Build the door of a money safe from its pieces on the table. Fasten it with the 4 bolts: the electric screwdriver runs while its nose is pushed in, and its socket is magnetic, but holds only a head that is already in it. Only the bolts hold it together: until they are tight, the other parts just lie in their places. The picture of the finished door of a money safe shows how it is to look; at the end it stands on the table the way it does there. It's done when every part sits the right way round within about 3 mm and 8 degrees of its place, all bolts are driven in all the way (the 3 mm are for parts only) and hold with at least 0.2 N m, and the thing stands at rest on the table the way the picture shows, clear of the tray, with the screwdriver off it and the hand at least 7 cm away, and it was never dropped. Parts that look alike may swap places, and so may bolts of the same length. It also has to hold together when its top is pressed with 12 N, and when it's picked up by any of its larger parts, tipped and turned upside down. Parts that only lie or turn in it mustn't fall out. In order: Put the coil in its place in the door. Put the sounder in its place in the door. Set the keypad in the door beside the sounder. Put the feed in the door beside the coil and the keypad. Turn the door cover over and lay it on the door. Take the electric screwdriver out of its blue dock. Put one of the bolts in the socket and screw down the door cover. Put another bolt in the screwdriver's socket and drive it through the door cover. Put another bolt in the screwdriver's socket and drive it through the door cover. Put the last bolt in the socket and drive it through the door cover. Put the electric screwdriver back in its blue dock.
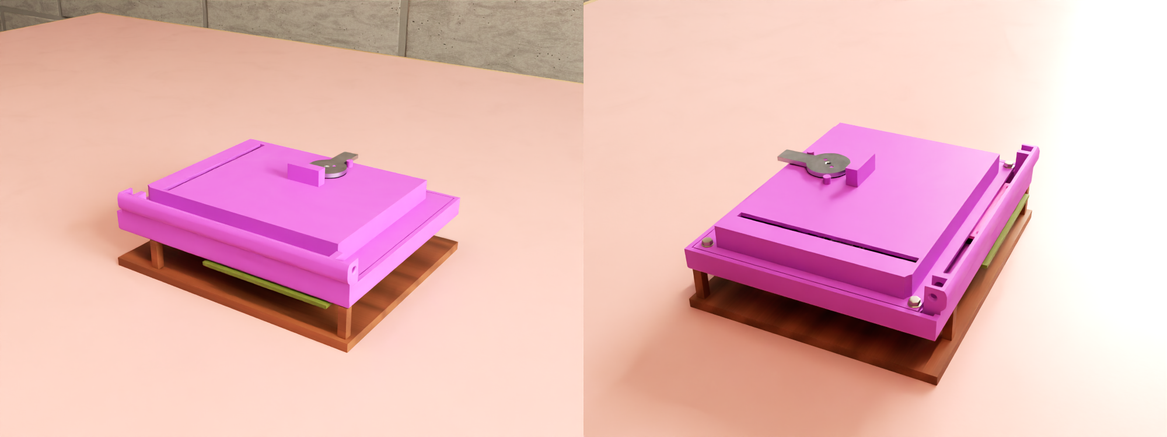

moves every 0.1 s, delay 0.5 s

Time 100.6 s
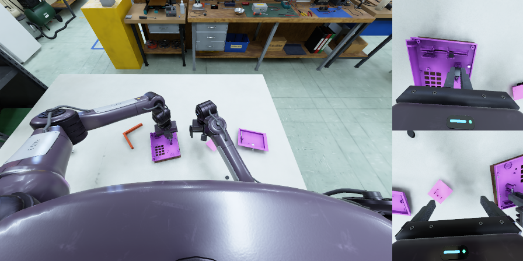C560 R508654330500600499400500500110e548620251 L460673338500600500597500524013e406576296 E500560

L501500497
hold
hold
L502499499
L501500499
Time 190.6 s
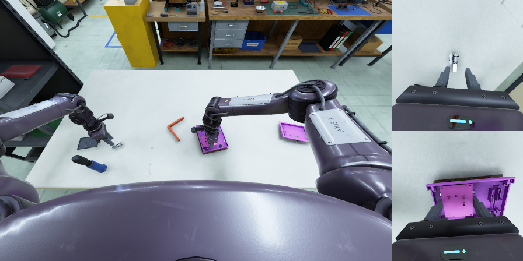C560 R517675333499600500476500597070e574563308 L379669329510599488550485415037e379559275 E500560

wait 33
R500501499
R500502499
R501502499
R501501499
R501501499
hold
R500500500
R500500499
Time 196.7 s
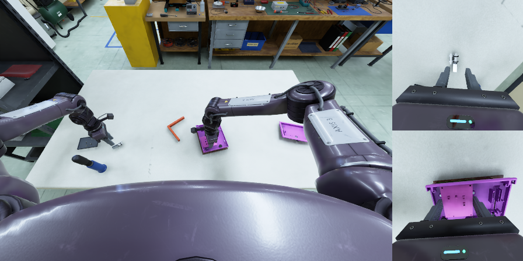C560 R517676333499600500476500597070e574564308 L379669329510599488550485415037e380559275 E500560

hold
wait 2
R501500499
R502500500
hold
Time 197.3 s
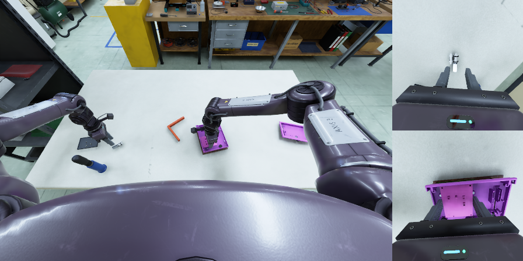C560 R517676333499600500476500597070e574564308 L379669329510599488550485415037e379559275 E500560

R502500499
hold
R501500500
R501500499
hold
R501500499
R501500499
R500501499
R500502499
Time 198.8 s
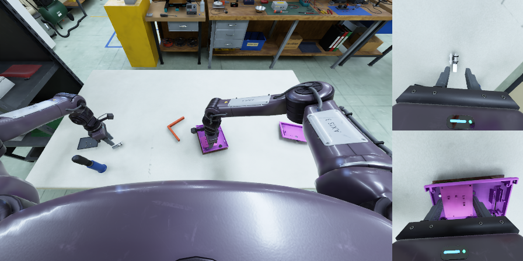C560 R517677333499600500476500597070e573565308 L379669329510599488550485415037e379559275 E500560

hold
hold
hold
hold
R501500499500500500514
R501500499500500500508
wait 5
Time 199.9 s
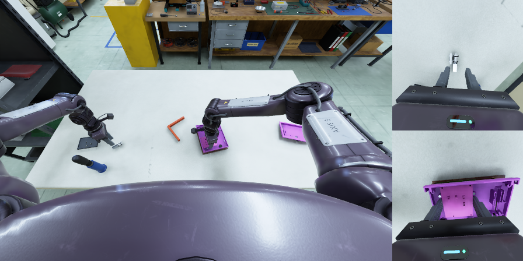C560 R517677333500600500476500597070e573565308 L379669329510599488550485415037e380559275 E500560

hold
hold
hold
R501498499
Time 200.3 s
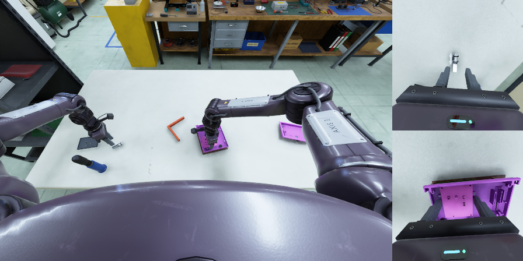C560 R517677333500600500476500597078e573565308 L379669329510599488550485415037e379559275 E500560

R501496499
R501493499
R500489499
R500484499
R501481499
R501480499
R501484500
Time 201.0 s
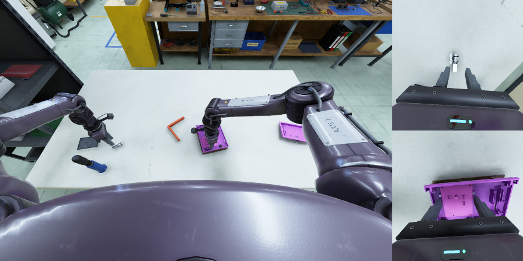C560 R517676333500600500476500597078e574564308 L379669329510599488550485415037e379559275 E500560

R501489500
R501494499
hold
hold
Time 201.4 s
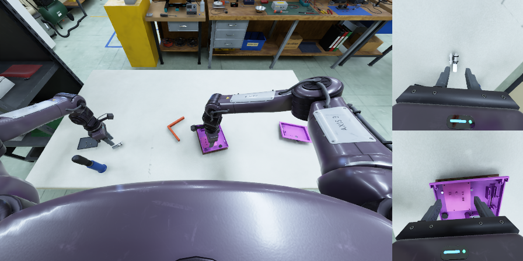C560 R517668333500600500476500597078e576560308 L379669329510599488550485415037e379559275 E500560

hold
hold
hold
hold
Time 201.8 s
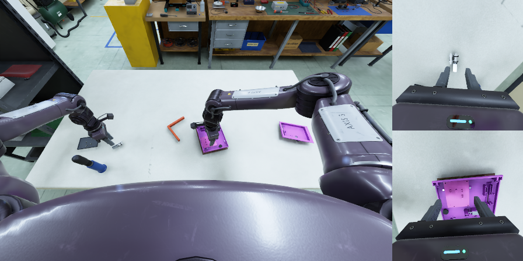C560 R517666333500600500476500597078e576558308 L379669329510599488550485415037e379559275 E500560

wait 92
L501499499
L502502500
L504506502500499500500
L506512504500498500500
L506516505500498500500
L506518504
L504518502500499500500
L502516499
L501513499
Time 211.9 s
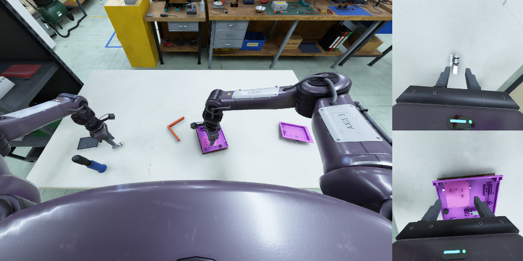C560 R517666333500600500476500597078e576558308 L380672331511599488551484415037e381561278 E500560

L501509499
L501505499
hold
L501500499
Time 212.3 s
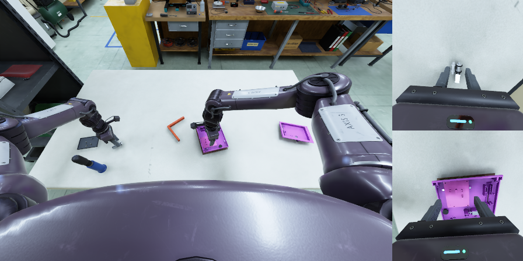C560 R517666333500600500476500597078e576558308 L381681332511599488552484416037e386566281 E500560

L501500499500500501463
hold
hold
hold
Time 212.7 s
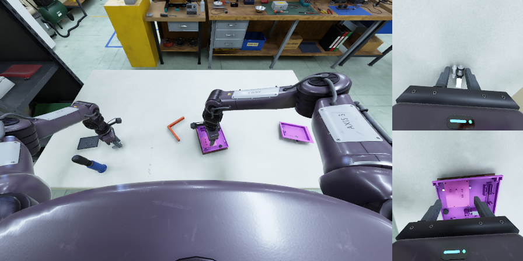C560 R517666333500600500476500597078e576558308 L381684332511599488552484416037e387568283 E500560

hold
hold
hold
hold
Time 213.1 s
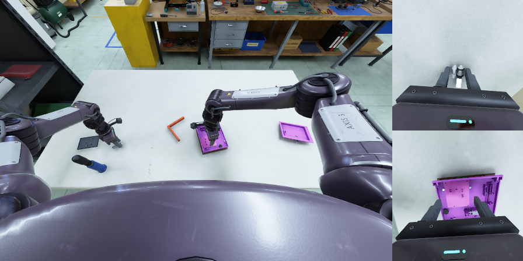C560 R517666333500600500476500597078e576558308 L381684332510599488552484416029e387568283 E500560

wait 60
R506498499 L501498498
R512495498 L501496498
R520492498 L501491498
R529489498 L502485499
R538486499 L503480499
R543484500 L504476500501500500500
R546483500 L511476500501501500500
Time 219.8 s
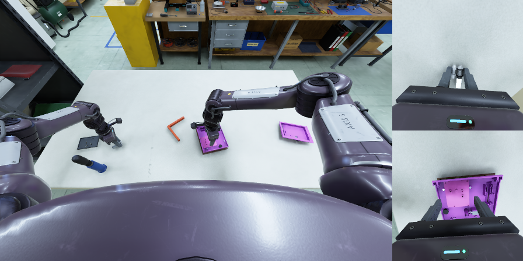C560 R519665333500600500476500597078e579557308 L381684332510599488552484416029e387568282 E500560

R545482499 L520479502501502500500
R540483499 L530484503502503501500
R534486499 L537489504503504501500
R525490499500500500500 L542492506503505501500
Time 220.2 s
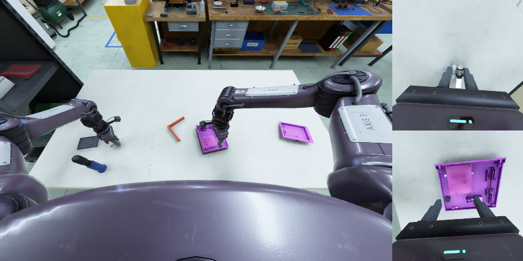C560 R532660333500600500476500597078e592552302 L382677332510599488552485416029e383563279 E500560

R516493500 L545494506503505501500
R509497500 L546495506503505501500
L547494506504505501500
L547494506504505501500
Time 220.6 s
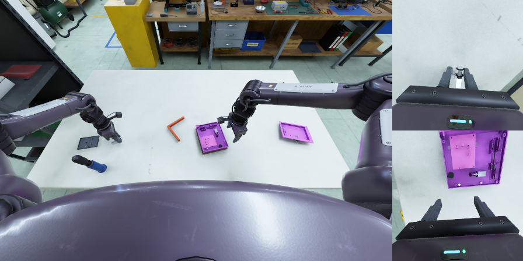C560 R550653333499600500476500597078e604547294 L391670334509599491549487414029e381560278 E500560

L545494506503505502500
L544494506503505502500
L545494506503505502500e520501521
L546494506503505502500
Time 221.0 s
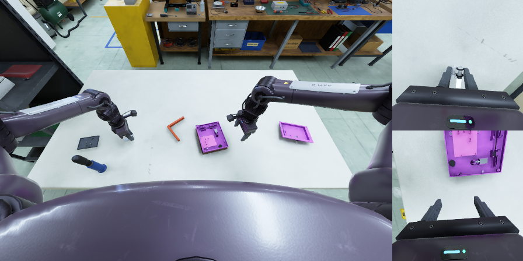C560 R556650334499600500476500597078e607546291 L411667337507600495543492410029e383560281 E500560

L547494506503506502500
L546494505503506502500
L544493505503505502500
L540494505503504501500
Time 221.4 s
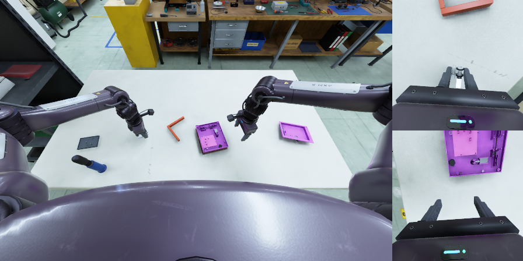C560 R556650334499600500476500597078e607546291 L431665340504600499536498407029e390561289 E500560

L535495504503504501500
L525496502502503501500
L515497501
L506498500501501500500
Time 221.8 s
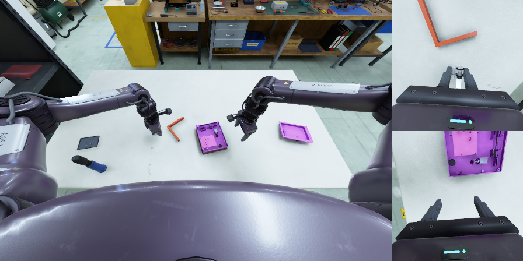C560 R556651334499600500476500597078e607546291 L451663343501600504528503404029e401563298 E500560

L501499499
hold
hold
hold
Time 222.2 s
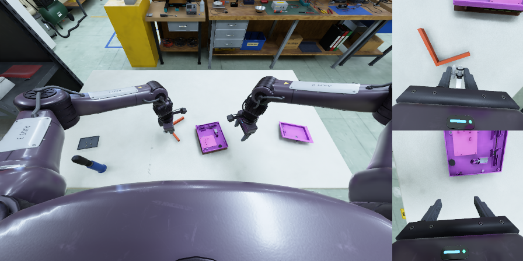C560 R556651333499600500476500597078e606546291 L464661344499600507523507403029e408563302 E500560

hold
hold
hold
B501498500
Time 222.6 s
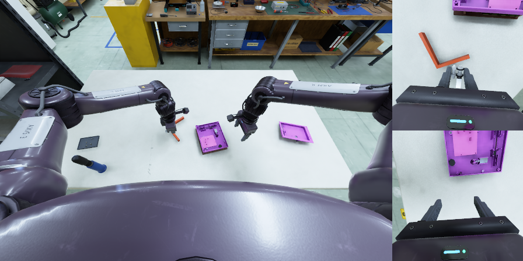C560 R556651333499600500476500597078e607546291 L465661345499600508522508403029e409563302 E500560

B502490500
B505478500
R503500499 B508465500
B511456500
B512449500
B513446500
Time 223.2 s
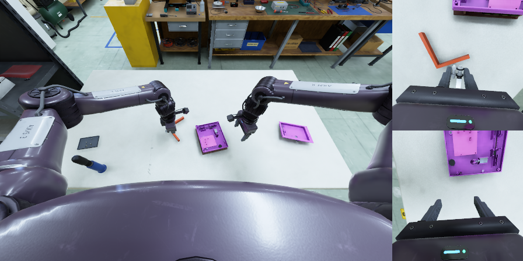C560 R556650334500600500476500597078e608546292 L466661345500600508522508403029e410563303 E500560

B513445500
B512448500
B511454500
B509462500
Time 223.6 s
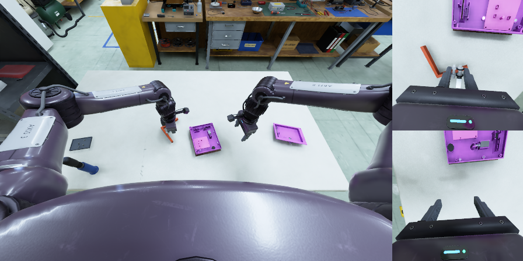C560 R557651334499600500476500597078e611546292 L466661345500600508522508403029e413564303 E500560

B507472500
B504484500
hold
hold
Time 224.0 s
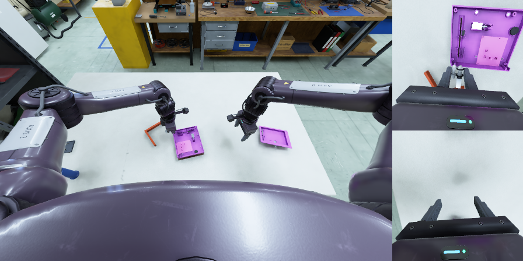C560 R556651333499600500476500597078e608546292 L465661345499600508522508403029e410563303 E500560

hold
hold
hold
hold
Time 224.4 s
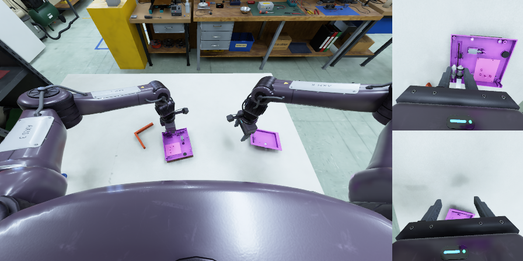C560 R555651333499600500476500597078e604546291 L464661344499600508522508403029e406563301 E500560

hold
hold
hold
hold
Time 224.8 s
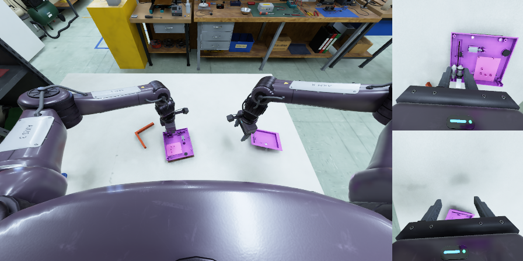C560 R556650333500600500476500597078e607546291 L466661345500600508522508403029e410563302 E500560

hold
hold
hold
hold
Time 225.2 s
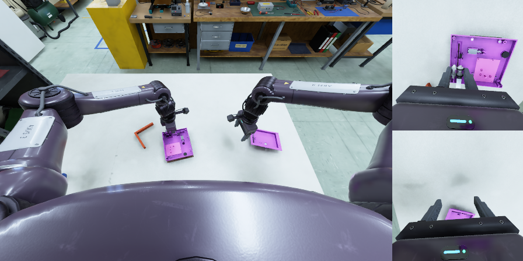C560 R556651333499600500476500597078e607546291 L465661345499600508522508403029e409563302 E500560

hold
hold
hold
hold
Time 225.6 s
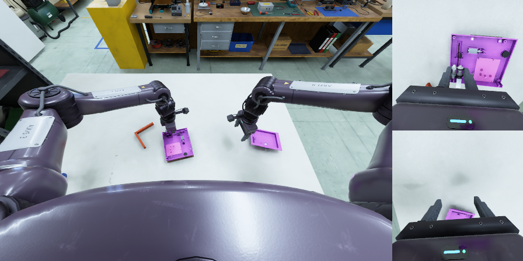C560 R556651333499600500476500597078e607546291 L465661345499600508522508403029e409563302 E500560

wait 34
L500500499
L500502499
L499504499500499500500
L499507499
L500508499
L500509499
L499509499
L499509499
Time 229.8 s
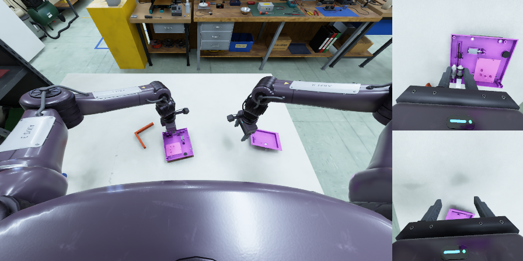C560 R556651333499600500476500597078e607546291 L465662345499600508523508403029e409564302 E500560

L500509499
L500508499
L499507499
L499506499
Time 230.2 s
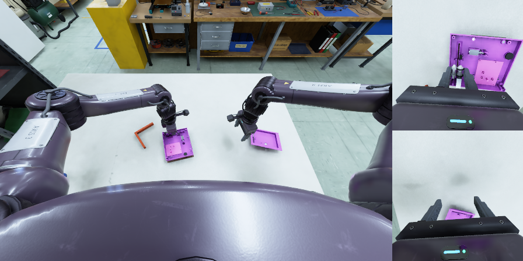C560 R556651333499600500476500597078e607546291 L465666345499600507523507403029e410566302 E500560

L499504499
hold
hold
hold
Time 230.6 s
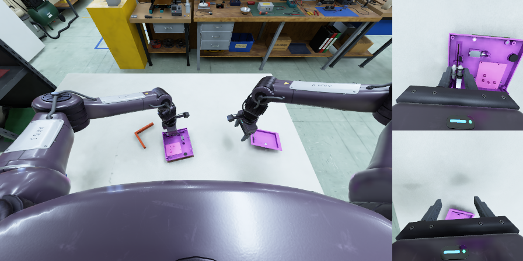C560 R556651333499600500476500597078e607546291 L465670345499600507523507403029e411568302 E500560

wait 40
L500501499
L500502499
L500502498
hold
L500500499
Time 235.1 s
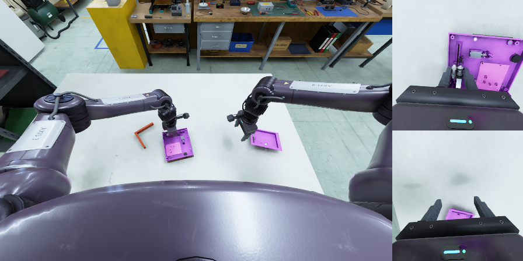C560 R556651333499600500476500597078e607546291 L465672345499600508523508403029e411568302 E500560

L500500498
L500500498
L500500499
L500500500500500499500
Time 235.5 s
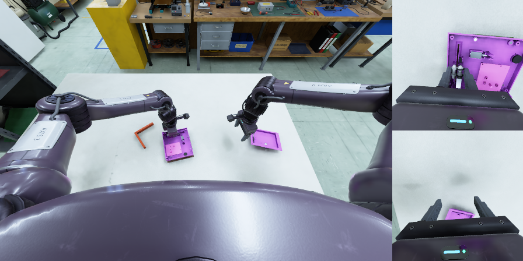C560 R556651333499600500476500597078e607546291 L465673345499600508523508403029e412569302 E500560

hold
L498499500
hold
L498499499
hold
L499500498
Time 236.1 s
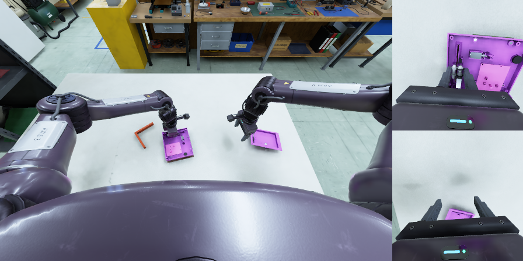C560 R556651333499600500476500597078e607546291 L465673345500600508523507403029e412569302 E500560

hold
L500500498
L500500499
L500501499
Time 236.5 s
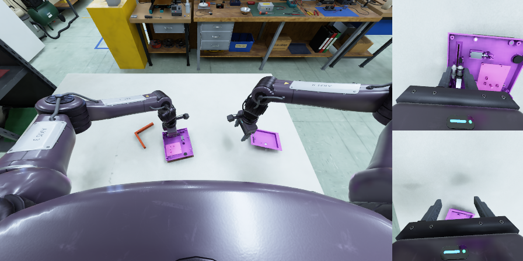C560 R556651333499600500476500597078e607546291 L465673345500600508523507403029e411569302 E500560

L500502499
L500503499
L499503499
L499503499
L499503498
hold
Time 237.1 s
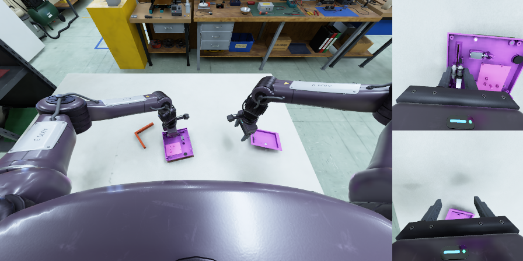C560 R556651333499600500476500597078e607546291 L465674345500600508523507403029e412570302 E500560

hold
hold
hold
hold
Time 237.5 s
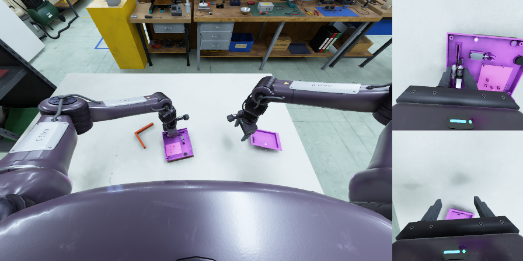C560 R556651333499600500476500597078e607546291 L465675345500600508523507403029e412570302 E500560

hold
hold
hold
L499500499500500500514
L499500499500500500505
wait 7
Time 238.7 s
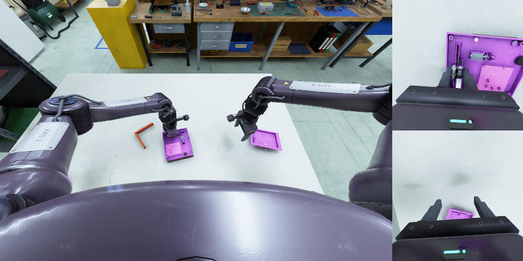C560 R556651333499600500476500597078e607546291 L465676345500600508523508403034e412571302 E500560

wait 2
L500499499
L500498499
L500495499
L499492499
L499488499
L499483499
L500480499
L500480499
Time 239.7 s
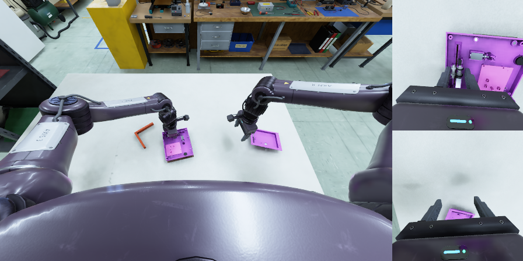C560 R556651333499600500476500597078e607546291 L465675345500600508523508403034e412570302 E500560

L500484499
L499490499
L499495499
hold
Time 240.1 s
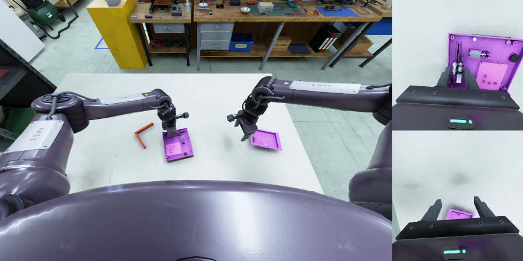C560 R556651333499600500476500597078e607546291 L465668345500600508523508403034e410567302 E500560

hold
hold
hold
hold
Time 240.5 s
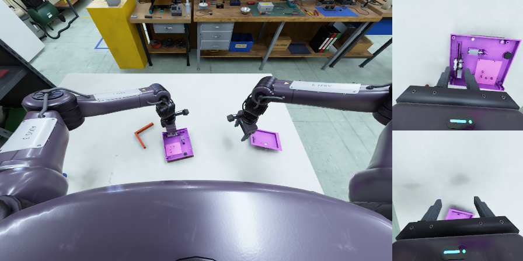C560 R556651333499600500476500597078e607546291 L465664345500600508523508403034e409565302 E500560

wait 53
R500499499500500500492
R504500498500501500500
R510502497499503500500
R521505495498506500500
R531508493497508500492
R540510491496510501500
R545510491496512501492
R545510492496512500500
